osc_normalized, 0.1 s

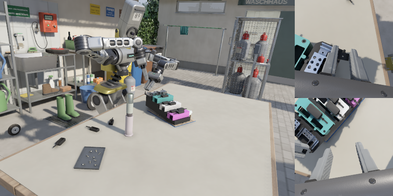R 384 -237 258, 29 17 -94, 50 -86 0, 45. L 324 -110 153, -15 -70 -70, -98 21 -1, 22. Base. Camera 960 -1260 526, -46 83 -32, 86 50 7

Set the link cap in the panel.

[0.000, 0.000, 0.000, 0.000, 0.000, 0.000, 0.19, 0.000, 0.000, -0.006, 0.000, 0.000, 0.000, 1.00, 0.000, 0.000, 0.000]
